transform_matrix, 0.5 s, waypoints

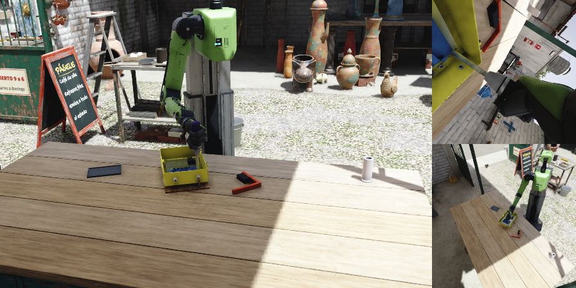R 606 -320 955, 76 -64 -9, 63 77 -9, 0, tips 37 66 101, 20 34 72, 6 33 71, -8 29 67. Base. Camera 2180 -750 1590, -88 30 -37, 33 94 -3
matrix: -0.124 0.633 0.764 0.606 -0.009 0.770 -0.638 -0.320 -0.992 -0.086 -0.090 0.955; gripper: 0.000; thumb: 0.037 0.066 0.101; index: 0.020 0.034 0.072; middle: 0.006 0.033 0.071; ring: -0.008 0.029 0.067
base: 0.000 0.000 0.000

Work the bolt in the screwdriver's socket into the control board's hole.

matrix: -0.128 0.631 0.765 0.609 -0.014 0.770 -0.638 -0.321 -0.992 -0.093 -0.089 0.954; thumb: 0.033 0.071 0.098; index: 0.022 0.045 0.054; middle: 0.006 0.045 0.057; ring: -0.010 0.042 0.051
